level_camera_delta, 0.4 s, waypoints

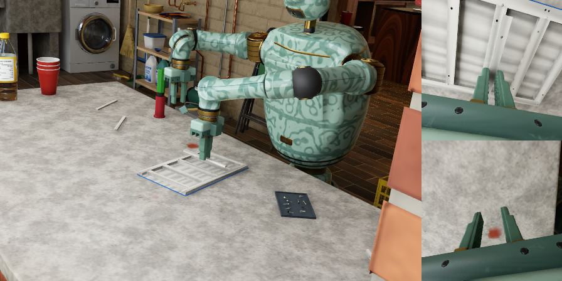R -74 524 1875, 0 100 0, 79 0 61, 30. L 34 600 1532, 0 100 -1, 62 1 78, 10. Base. Camera 1415, 3 34 94, 100 -9 0

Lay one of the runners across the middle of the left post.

R500500499500500500500 L500500499500500500490 B511469500
